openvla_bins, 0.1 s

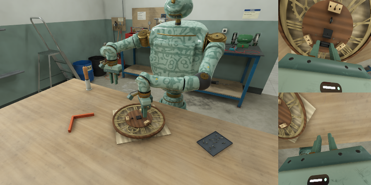R -166 -70 967, 1 88 48, -91 -19 36, 22. L 29 121 847, 1 87 49, -22 -47 85, 32. Base. Camera 578, -1 -87 -49

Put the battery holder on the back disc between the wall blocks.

128 128 128 128 128 128 52 128 130 129 128 128 128 50 128 128 128
